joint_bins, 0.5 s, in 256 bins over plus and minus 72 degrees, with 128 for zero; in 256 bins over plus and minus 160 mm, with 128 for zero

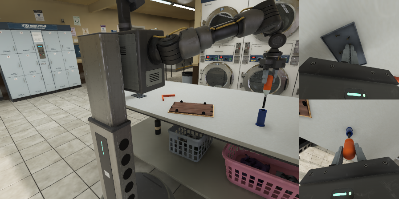R joints 117 49 -131 62 -81 25 -125, 552 -572 271, -1 0 -100, 68 -73 -1, 34. L joints 80 41 -114 55 -61 11 -26, 579 489 15, 0 0 -100, 72 -69 0, 2. Torso joints 743. Base. Camera -520 -654 492, 70 64 -32, 66 -75 -5

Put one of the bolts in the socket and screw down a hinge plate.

129 130 130 131 128 127 131 56 130 130 128 131 127 127 129 0 128 128 128 128
